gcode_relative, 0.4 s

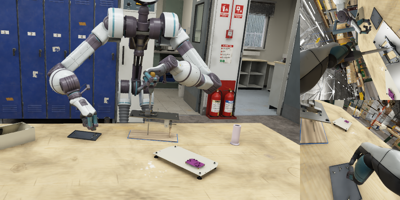R 668 -336 47, -6 11 -99, 85 52 0, 0, tips 24 46 133, 27 71 135, 9 55 93. L 679 -20 279, 92 1 -39, -6 99 -12, 0, tips 83 -119 97, 31 -43 91, 7 -42 74. Base. Camera 1966 -312 532, -95 20 -24, 19 98 6

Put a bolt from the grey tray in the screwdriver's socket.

T2 G91 G1 X-0.5 Y-0.2 Z-0.9
